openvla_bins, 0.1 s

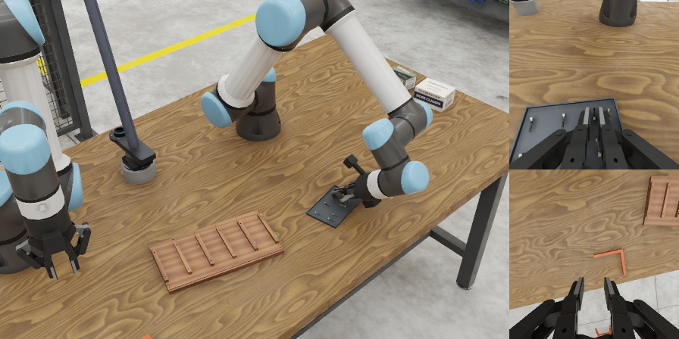R -362 180 1129, 3 78 62, 91 -28 31, 30. L 240 65 1683, -53 17 83, 70 -46 54, 10. Camera 1140, -2 -78 -63

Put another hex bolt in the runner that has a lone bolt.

128 128 128 128 128 128 90 128 128 128 128 128 128 16
